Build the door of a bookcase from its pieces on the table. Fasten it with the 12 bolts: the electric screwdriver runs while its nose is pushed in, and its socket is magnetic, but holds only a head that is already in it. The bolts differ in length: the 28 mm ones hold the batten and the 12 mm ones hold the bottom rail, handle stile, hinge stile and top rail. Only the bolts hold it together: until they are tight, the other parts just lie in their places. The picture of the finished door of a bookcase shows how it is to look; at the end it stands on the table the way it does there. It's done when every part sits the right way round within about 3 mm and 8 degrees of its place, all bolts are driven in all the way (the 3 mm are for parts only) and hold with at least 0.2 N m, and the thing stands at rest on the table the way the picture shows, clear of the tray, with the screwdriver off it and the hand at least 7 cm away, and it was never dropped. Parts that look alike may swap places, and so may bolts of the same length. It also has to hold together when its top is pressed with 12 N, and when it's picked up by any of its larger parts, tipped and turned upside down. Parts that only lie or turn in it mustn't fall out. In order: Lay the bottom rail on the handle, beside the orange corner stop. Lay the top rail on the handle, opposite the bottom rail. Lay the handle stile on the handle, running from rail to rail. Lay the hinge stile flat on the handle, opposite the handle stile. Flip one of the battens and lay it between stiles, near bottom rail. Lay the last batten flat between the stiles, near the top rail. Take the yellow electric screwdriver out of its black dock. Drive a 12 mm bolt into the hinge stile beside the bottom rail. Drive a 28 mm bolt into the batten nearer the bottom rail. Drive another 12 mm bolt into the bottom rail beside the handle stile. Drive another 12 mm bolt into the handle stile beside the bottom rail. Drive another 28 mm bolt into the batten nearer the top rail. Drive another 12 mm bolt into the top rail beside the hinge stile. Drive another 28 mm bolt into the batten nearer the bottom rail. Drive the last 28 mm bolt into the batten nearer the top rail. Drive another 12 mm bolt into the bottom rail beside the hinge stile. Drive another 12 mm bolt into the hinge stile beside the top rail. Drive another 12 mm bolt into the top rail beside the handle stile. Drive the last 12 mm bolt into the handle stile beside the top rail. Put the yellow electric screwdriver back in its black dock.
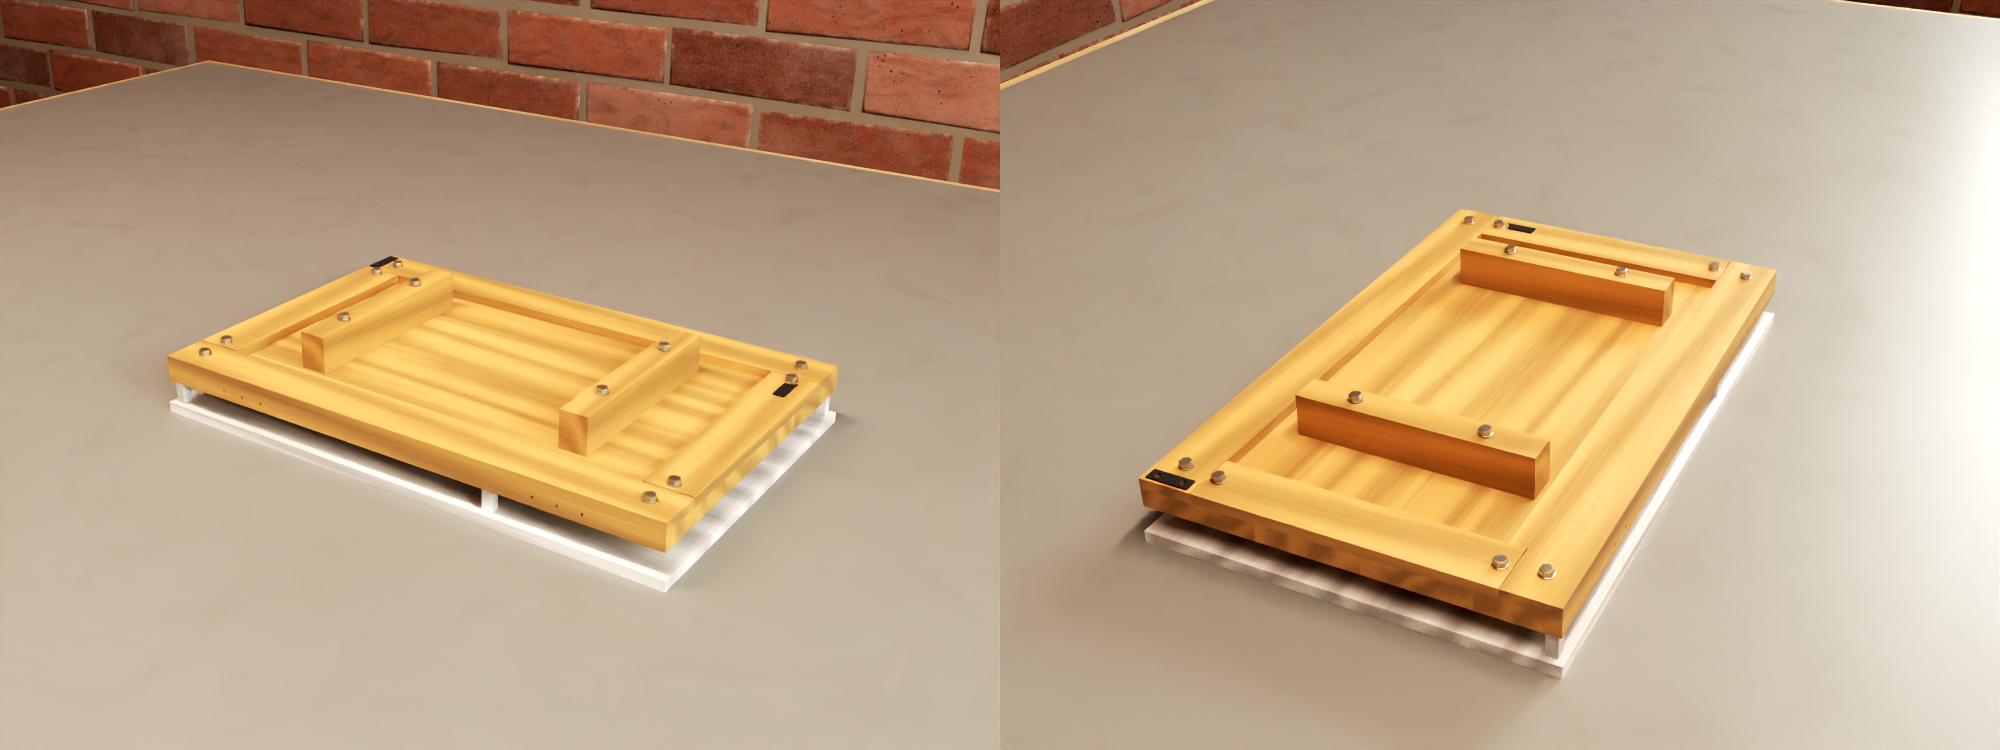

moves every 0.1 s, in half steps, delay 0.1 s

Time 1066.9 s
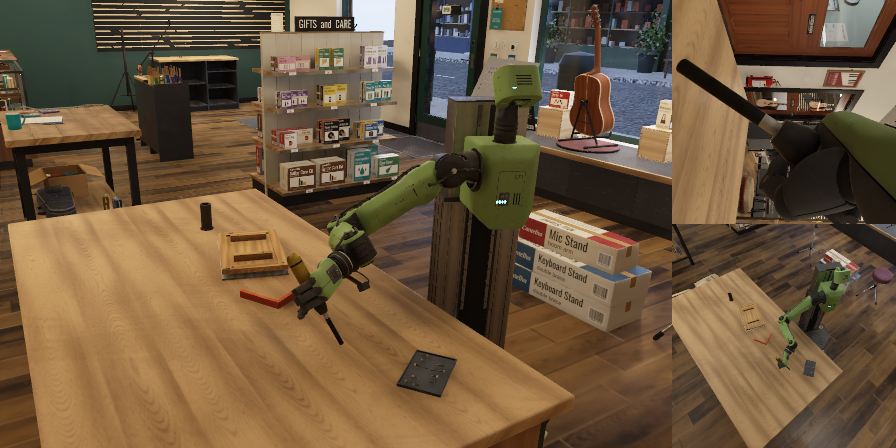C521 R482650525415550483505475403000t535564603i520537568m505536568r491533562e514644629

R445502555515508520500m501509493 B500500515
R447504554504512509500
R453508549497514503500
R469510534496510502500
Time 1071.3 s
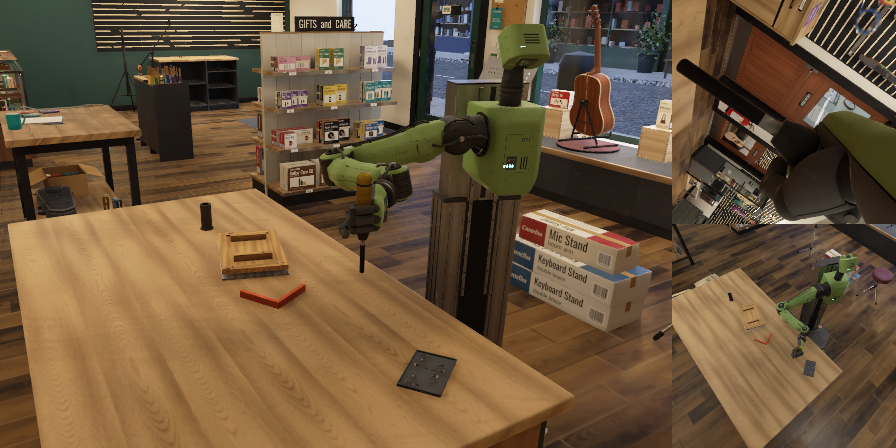C521 R505601525408506461539512409000t535564603i520537568m506536568r491533562e508600629

R573514494514476524500
R573520494514476524500
R574526496514476524500
R574530496515476526500
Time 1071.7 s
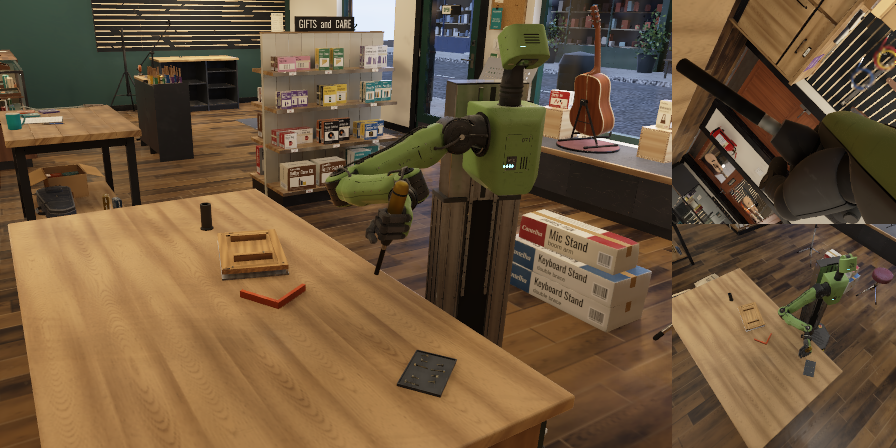C521 R520603523416495446550529419000t535564603i520538568m506536568r491534562e513614627

R572536496515478526500
R571542495514478524500i501509489r499507492
R569548493514478524500
R566554492514480524500
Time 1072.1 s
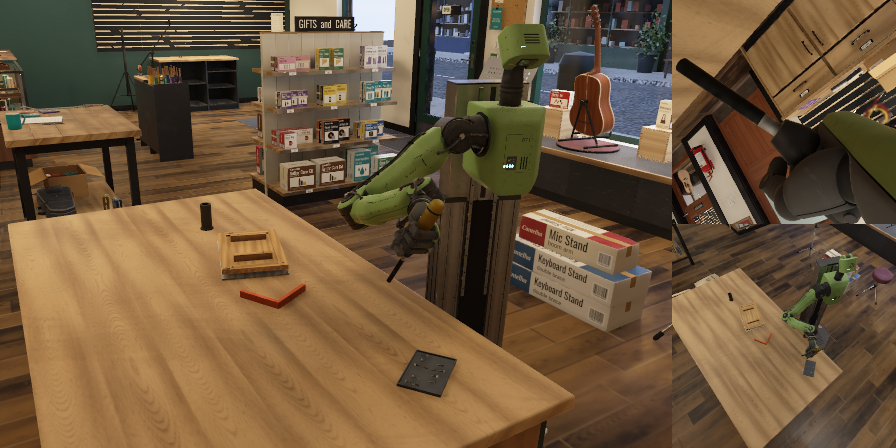C521 R535609521428486432555547431000t535564602i520538568m506536568r491534562e523629625

R565560490516482524500
R565568489518482523500
R564574487520484522500
R564582487522484521500
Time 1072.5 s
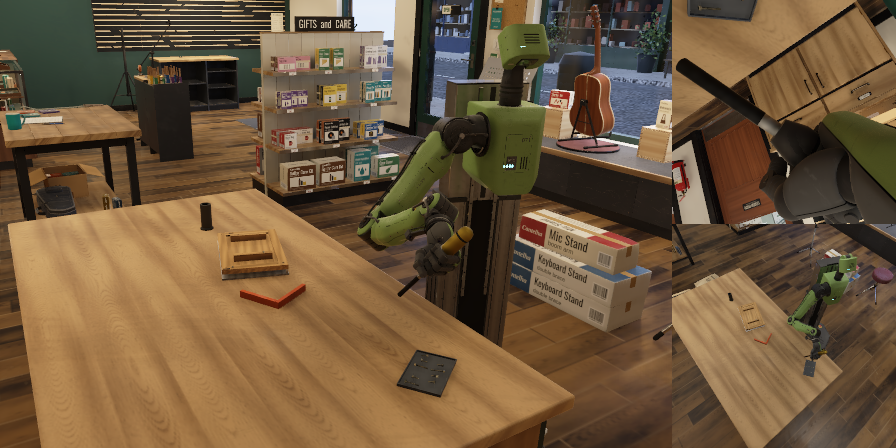C521 R549621518441482422554563444000t535564603i520538568m506536568r490534562e537644625

R565584489521484519500
R563586491522484517500
R562588494523484514500i500509490
R562588498523484514500
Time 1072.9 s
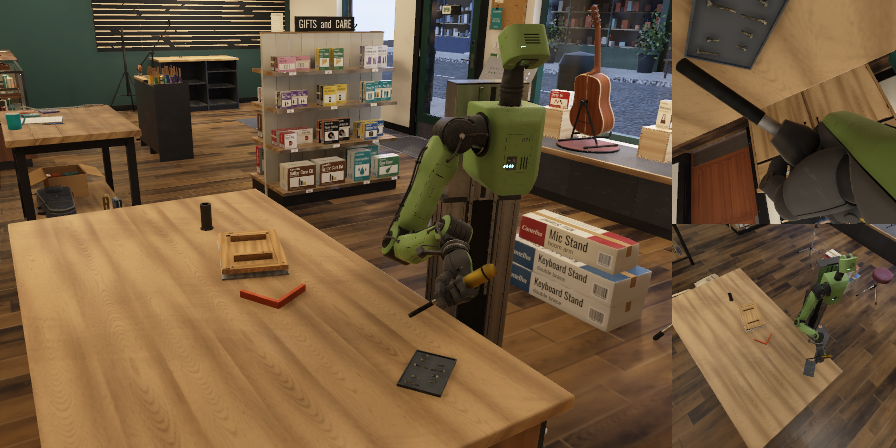C521 R561638515452486413548578461000t535564603i520538568m506536568r490534562e554655626

R559588502524486512500
R555582503523486508500m500508493
R552576507520486507500r500507492
R547564509518488506500
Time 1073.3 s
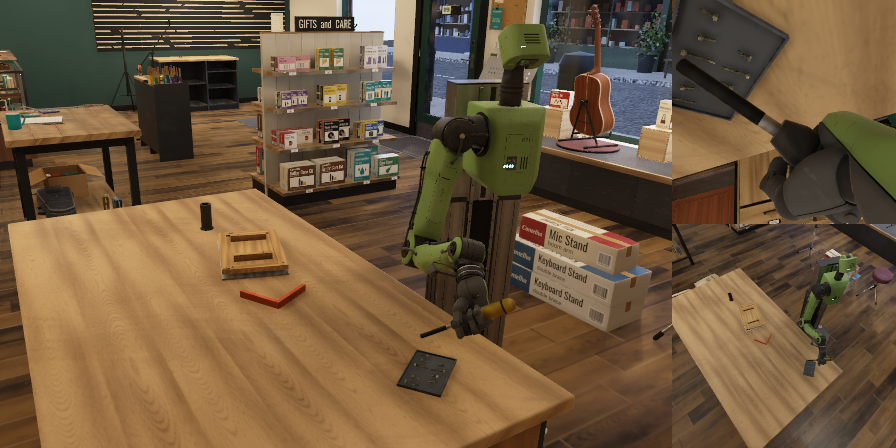C521 R573656514462496407544587478000t535564602i519538568m505536568r490534562e567660628

R538550508514490503500i501509489
R526532506510494503500
hold
R507502501
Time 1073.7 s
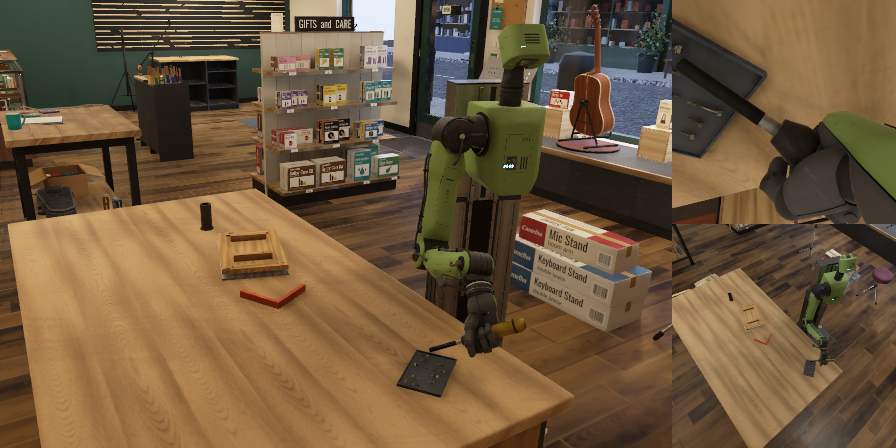C521 R580668515469503405541591490000t535564602i520538568m506536568r491534562e574662630

Ri502509489
R504498500502500499500
hold
hold
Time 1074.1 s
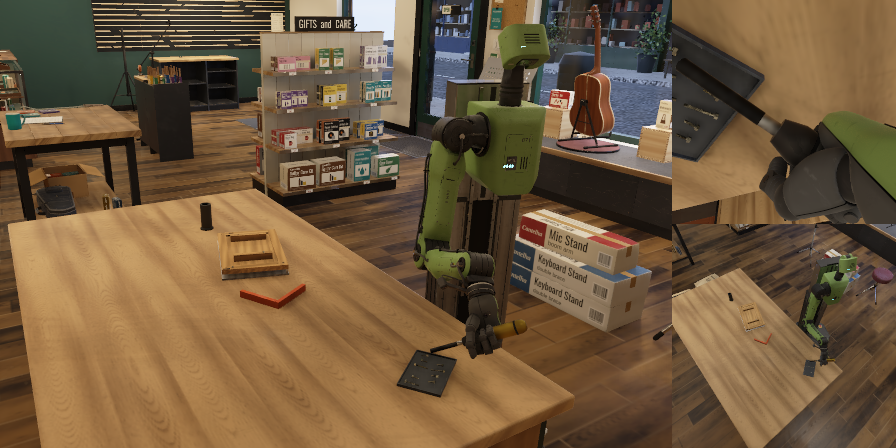C521 R580668515469504405541591490000t535564602i520538568m506536568r491534562e575662630

hold
hold
Rm499508493
hold
hold
hold
Ri501509489
Rr499507492
hold
Rm500508492
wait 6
Rm501508493
Ri500509490
hold
hold
Rm500508493
hold
hold
Ri501509489
hold
Rm499508493
hold
hold
Ri502509490
hold
hold
Rm500508492
hold
hold
hold
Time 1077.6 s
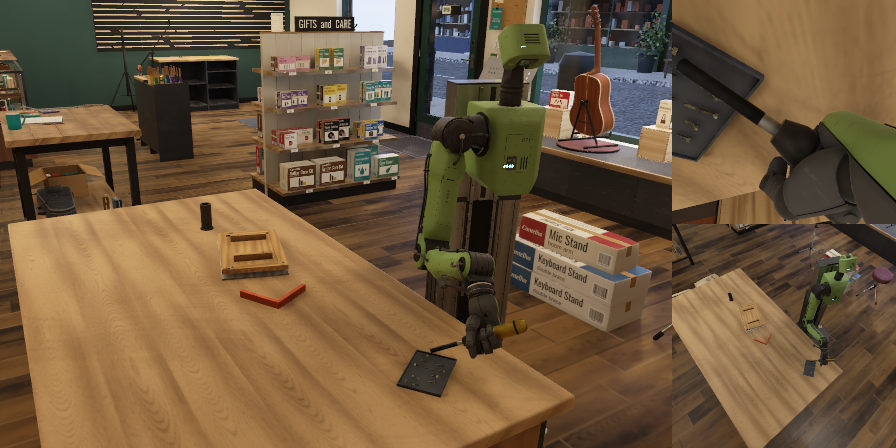C521 R580668515469504405541591490000t535564602i520538568m506536568r491534562e575662630

hold
hold
hold
Ri501509489
hold
hold
Rr500508492
Rm501508493
hold
hold
hold
hold
Rm499508493
Ri500509490
hold
hold
hold
hold
Ri501509489
Rr499507492
hold
hold
hold
Rm500508492
Ri502509489
hold
hold
hold
hold
hold
hold
hold
hold
Ri501509490
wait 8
Rm501508493
hold
hold
hold
Rm500508493
Ri500509490
Rm499508493
hold
hold
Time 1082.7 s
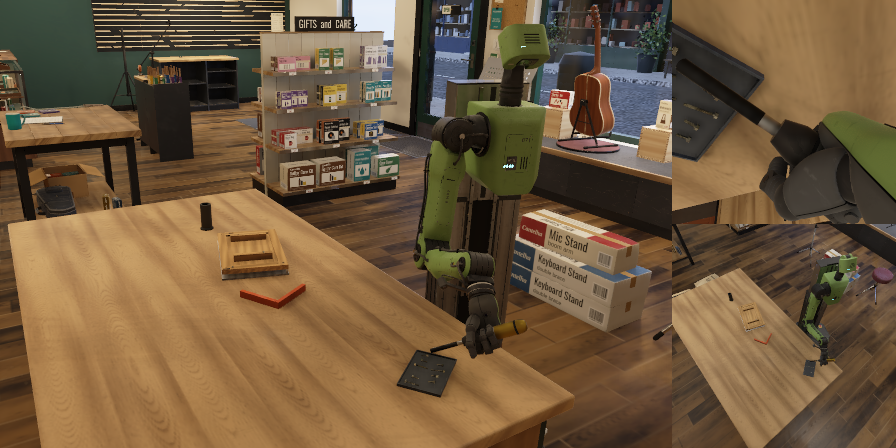C521 R580668515469504405541591490000t535564602i520538568m505536568r490534562e575662630

hold
Ri501509489
hold
hold
hold
hold
hold
Ri502509490
hold
hold
hold
Rm500508492r499508493
hold
hold
Ri501509489
hold
hold
hold
Rr500507492
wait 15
Rr499507492
hold
hold
hold
hold
hold
Rm501508493
Ri500509489
hold
hold
Rm500508493
hold
hold
Ri501509490
Rm499508492
hold
hold
hold
Ri502509489
hold
hold
hold
Rm500508493
hold
hold
hold
hold
hold
hold
Ri501509490
hold
hold
Rm501508492
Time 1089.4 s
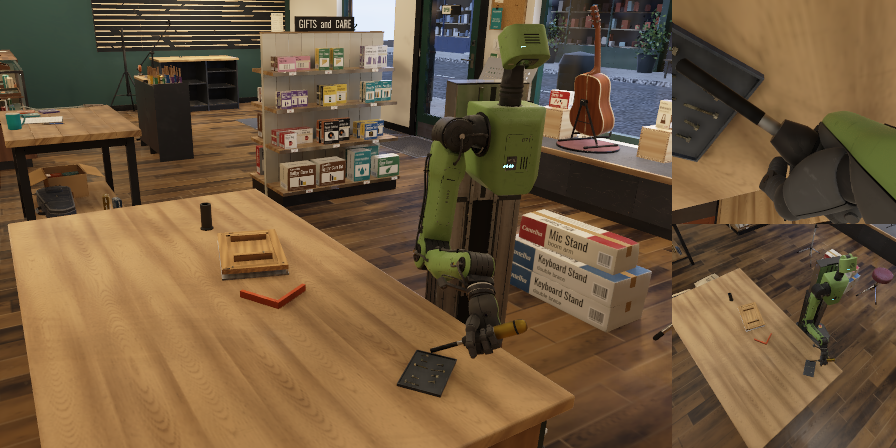C521 R580668515469504405541591490000t535564602i520538568m506536568r491534562e575662630

hold
Rr500508492
hold
hold
Rm500508493
hold
Rm499508493
hold
hold
hold
Ri500509489
hold
hold
Rm500508492r499507492
hold
Ri501509489
hold
hold
hold
hold
hold
Ri502509490
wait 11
Ri501509489m500508493
hold
hold
hold
hold
hold
hold
hold
Rr499508493
hold
hold
hold
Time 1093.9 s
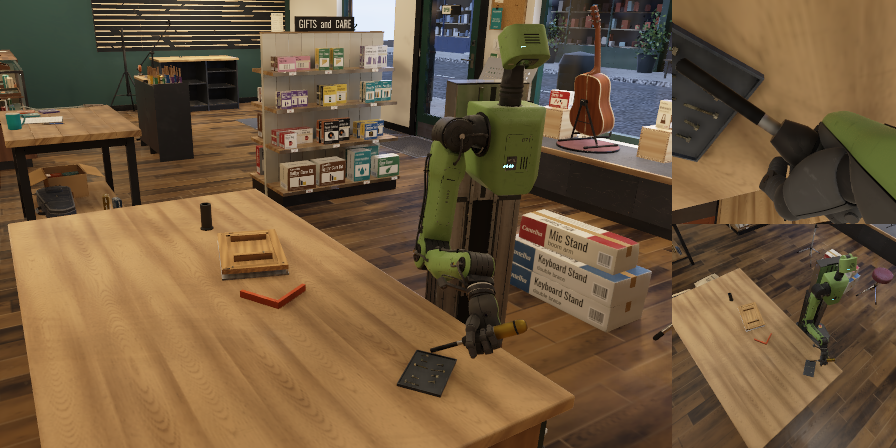C521 R580668515469504405541591490000t535564602i520538568m505536568r490534562e575662630

Ri500509490
hold
hold
Rm500508492r500507492
Ri501509489
hold
hold
hold
hold
Ri502509489
hold
hold
hold
hold
hold
hold
hold
Rr499507492
hold
hold
hold
hold
Ri501509490
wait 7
R503504501502500499500
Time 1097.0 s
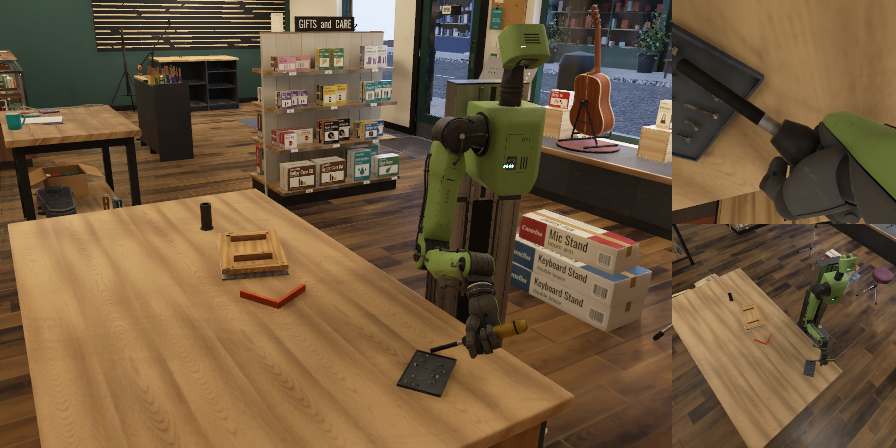C521 R580668515469504405541591490000t535564602i520538568m505536568r491534562e575662630

R500512500504500500500
R500516500
R500514500i500509489
R499510503502500499500
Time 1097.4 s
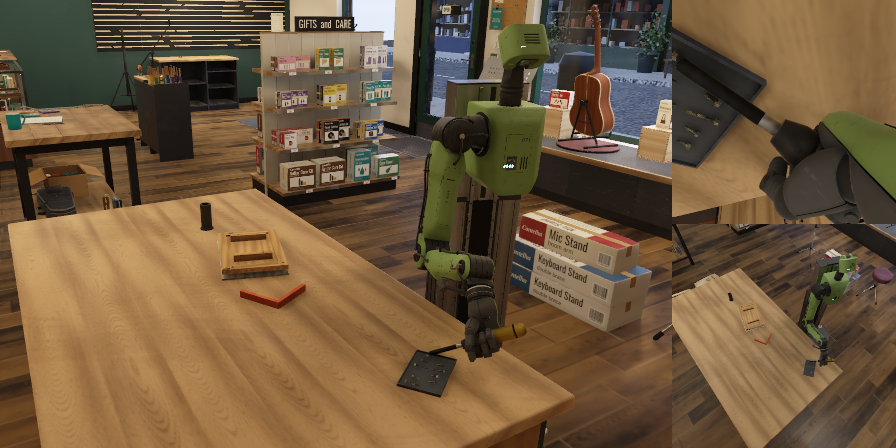C521 R580670515469505405541591492000t535564602i520538568m505536568r491534562e575662630

R499504503
R498498501
R498498501
R499498503
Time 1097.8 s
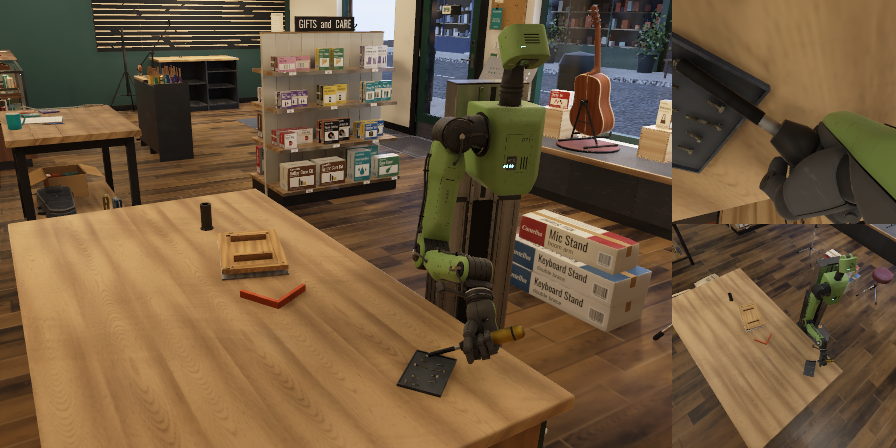C521 R579671515469505405540591492000t535564602i519538568m505536568r490534562e574662630

R499500503500500500500i501509490
R499500503
R499502503
R501502502
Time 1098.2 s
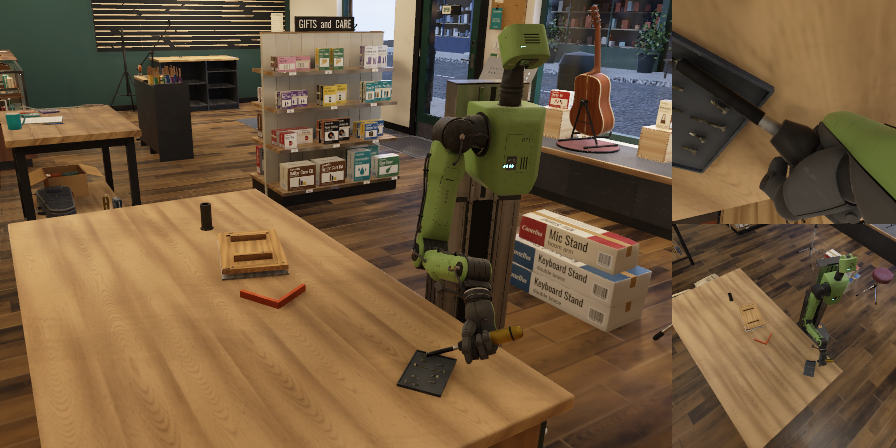C521 R578672516469505405540591491000t535564602i520538568m505536568r490534562e574662631

R500502500i502509489
hold
R501500502
R497500503499500498500
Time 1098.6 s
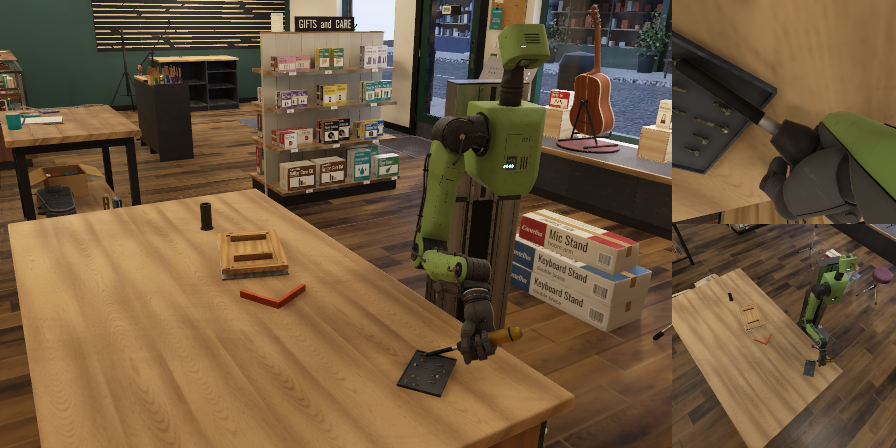C521 R578672516469505405540591491000t535564602i520537568m505536568r490534562e573662631

R493500505
R492500506497502499500i501509490
R493500505
R496500502
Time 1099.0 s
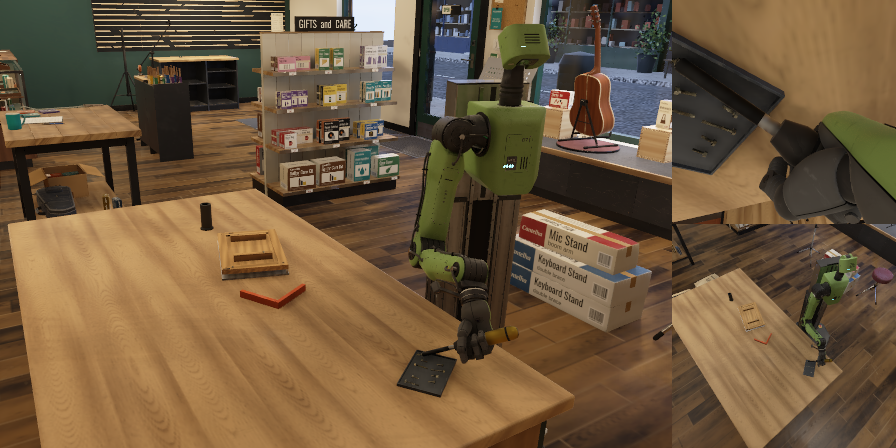C521 R576672516468503405539591490000t535564602i520537568m505536568r490534562e571662632

R499500503r500507492
R501500502
R501500502
hold
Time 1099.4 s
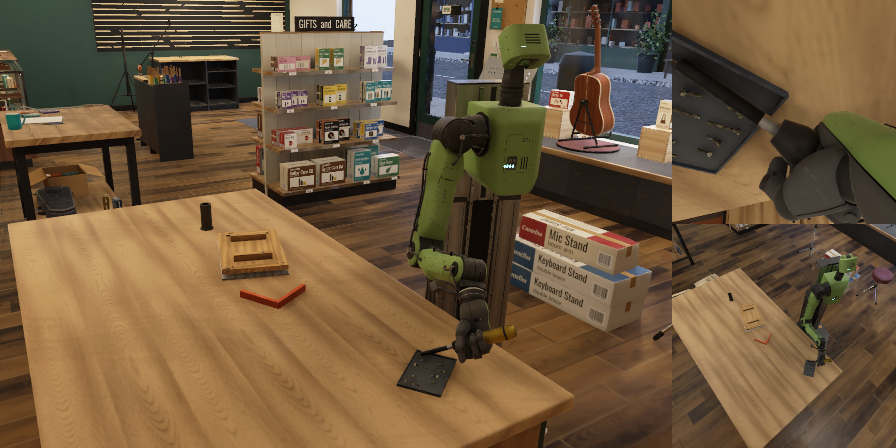C521 R575671517467503406539591489000t535564602i520538568m505536568r491534562e570662632

hold
R502500504500498500500
hold
R503500503
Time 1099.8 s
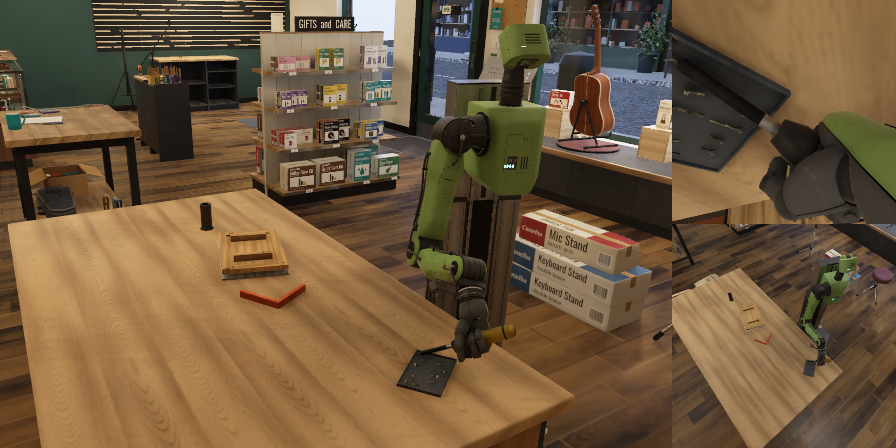C521 R574671517466503406539591489000t535564602i520538568m505536568r491534562e570662632

R505498502
hold
R507498501
R511492500
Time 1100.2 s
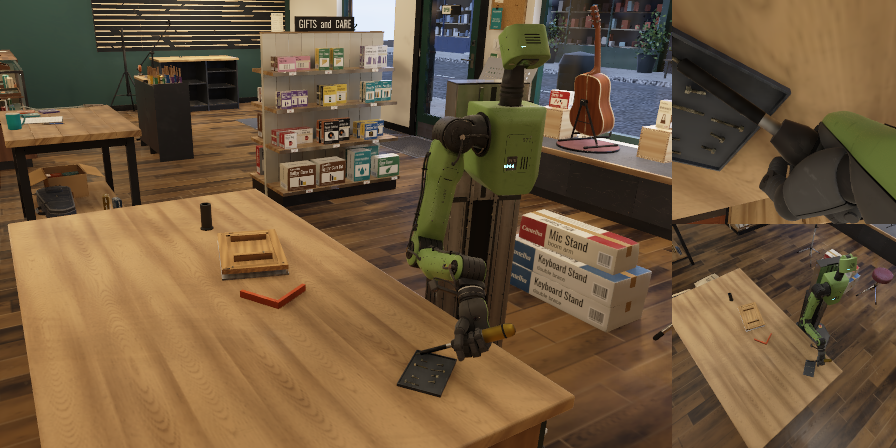C521 R574670517466503406540591488000t535564602i520538568m505536568r491534561e570661632

R513486499
R513480499
R511474500500498500500
R507478501
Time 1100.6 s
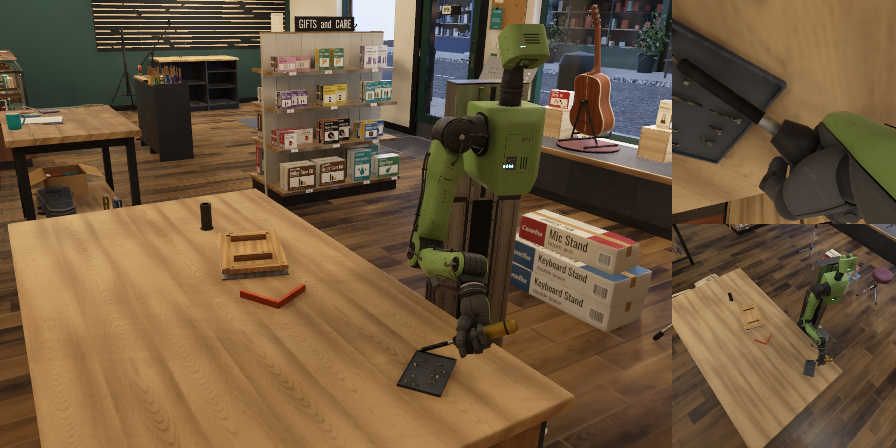C521 R575667516467502406539591489000t535564602i520538568m506536568r491534561e571661631

hold
Rm500508493
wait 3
Rr499508493
hold
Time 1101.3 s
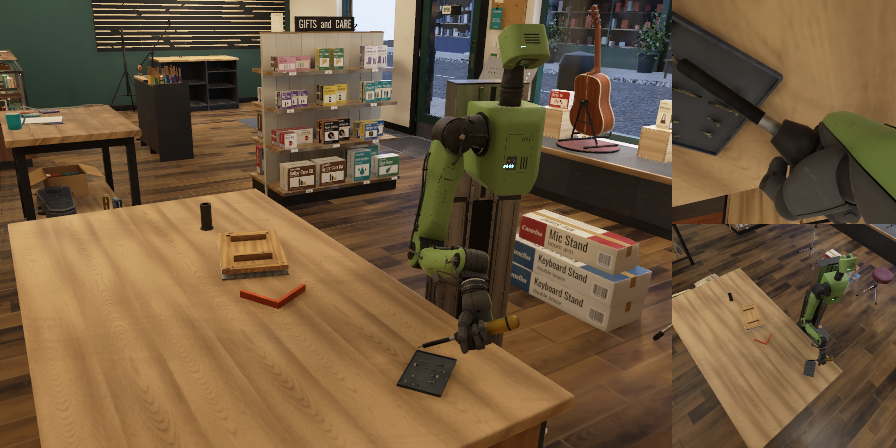C521 R576666516467502406539591488000t535564602i520538568m506536568r491534561e571661630

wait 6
Rm500508492
Rr499507492
hold
hold
hold
hold
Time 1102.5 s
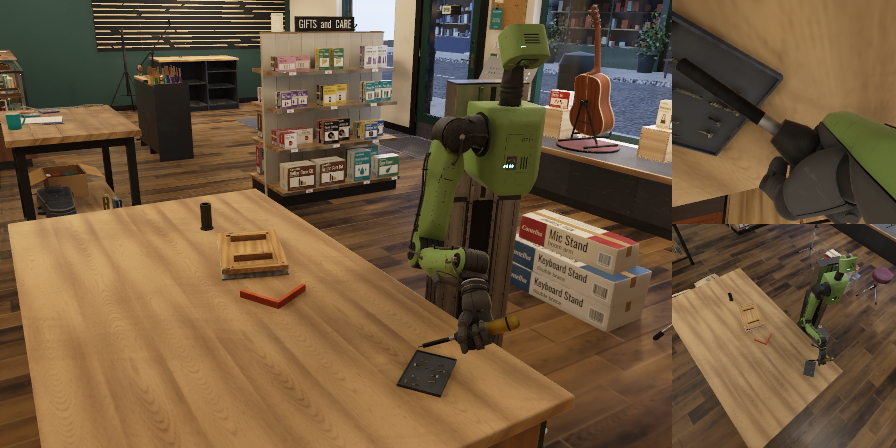C521 R576666516467502406539591488000t535564602i520538568m506536568r490534562e571661630

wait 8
Rr500507492
hold
Ri500509489
hold
Rm499508492
hold
hold
hold
Ri501509490
hold
Rm500508492
hold
Ri502509489
hold
Rm501508493
hold
hold
hold
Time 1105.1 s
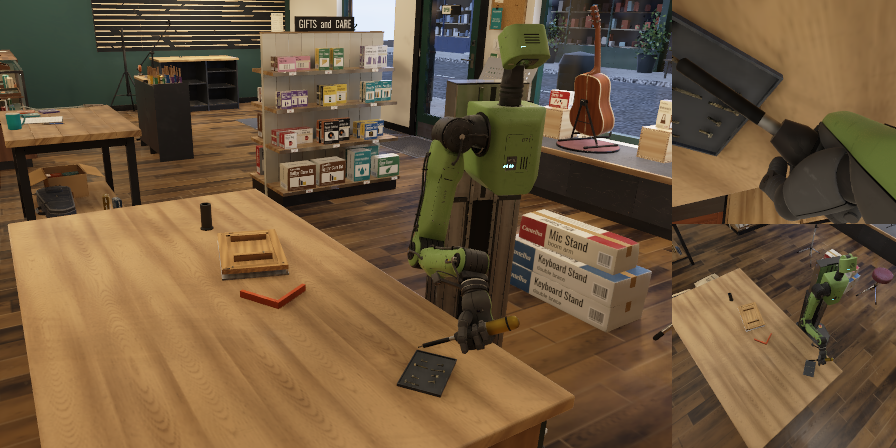C521 R576666516467502406539591488000t535564602i520538568m506536568r491534562e571661630

hold
hold
Rm499508492
Ri501509490r499507492
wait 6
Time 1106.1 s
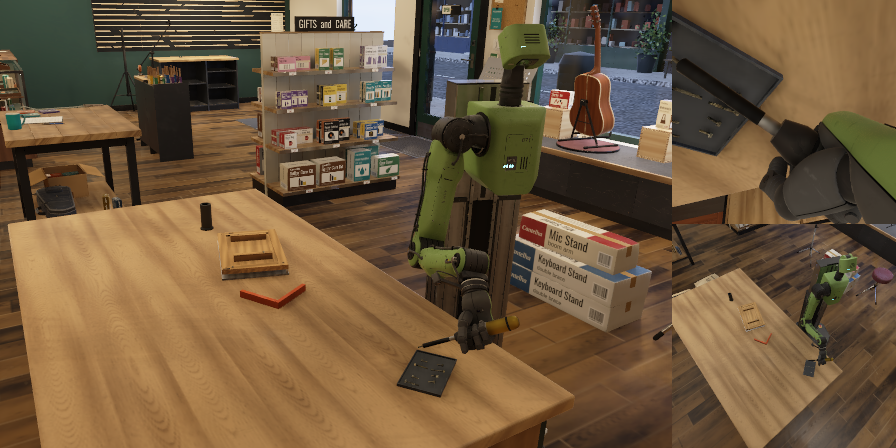C521 R576666516467502406539591488000t535564602i520538568m505536568r491534562e571661630

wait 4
Rm500508493
hold
hold
hold
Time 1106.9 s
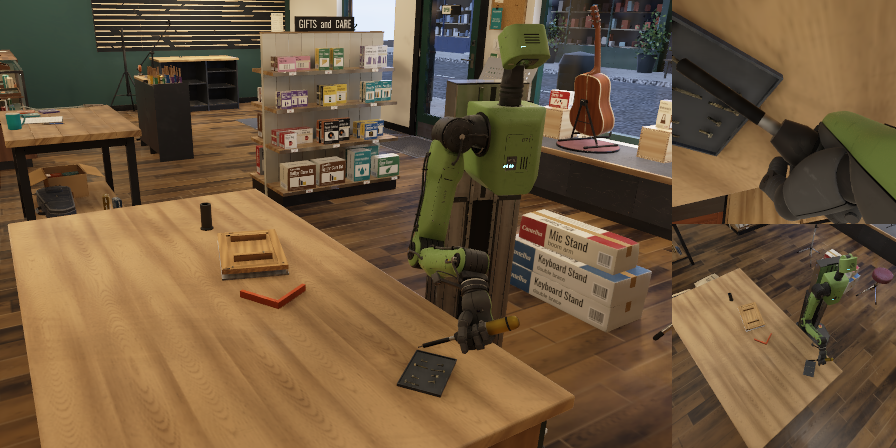C521 R576666516467502406539591488000t535564602i520538568m505536568r491534562e571661630

hold
R496490500499502498500
R483476496494504496500
R468458491486508493500
R456444488481510491500
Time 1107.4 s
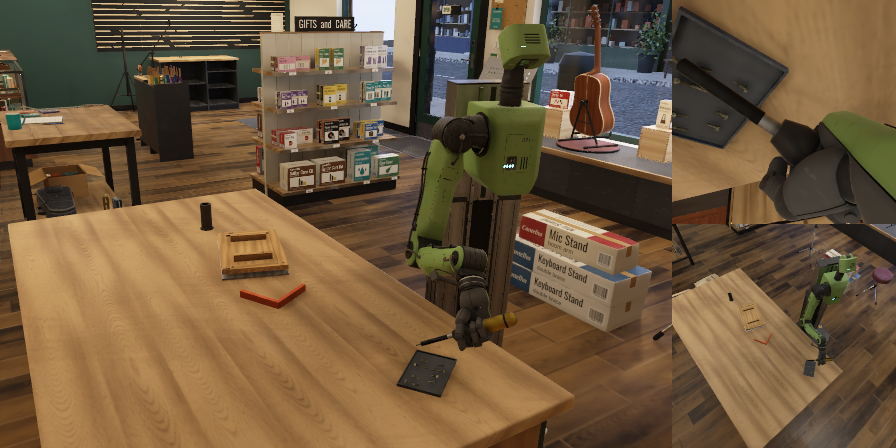C521 R573662516465499406540590484000t535564602i520538568m505536568r491534562e569661630

R445434488478512488500i500509490r499508493
R438430491474512485500
R432430493473512483500m501508492
R429430495475512482500
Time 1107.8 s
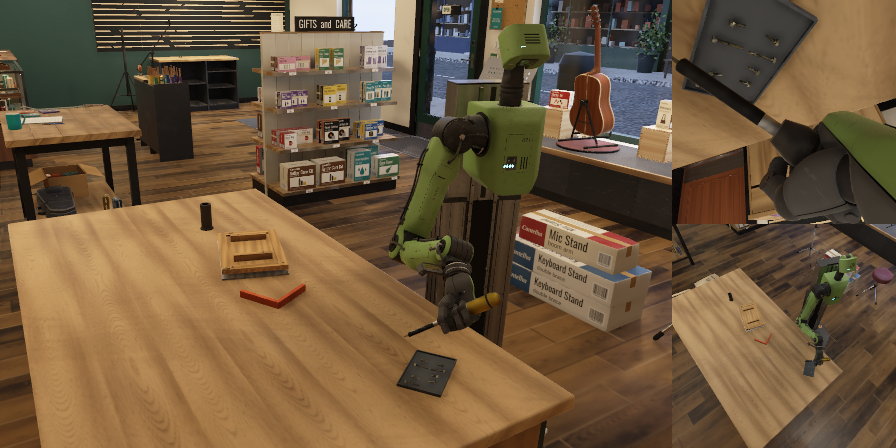C521 R561649514456487411546582465000t535564602i519538568m505536568r490534562e557657629

R424434494476510479500
R423440493478508479500i501509489m500508492r500507492
R423448491480506478500
R419456488482504477500
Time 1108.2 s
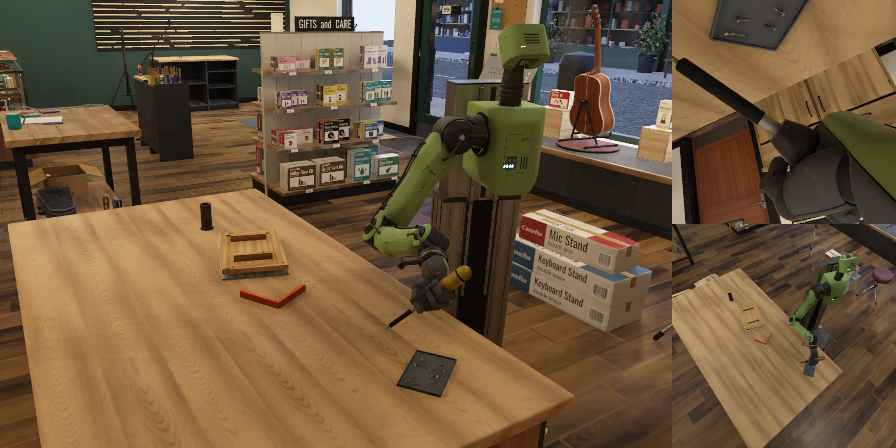C521 R545635512447479418554567449000t535564602i520538568m506536568r491534562e539647629

R414460486485504474500
R411464484487504473500i502509490
R407470484489502472500
R403478486490500471500
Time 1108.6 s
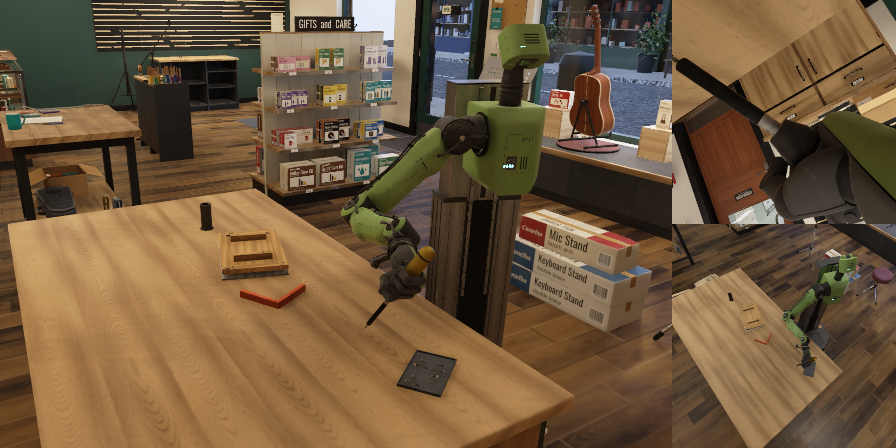C521 R526627509441479422563550440000t535564602i520538568m506536568r491534562e524632629

R400484489492498469500
R399488492493498468500m499508492
R400498498494498466500
R402510504496498465500
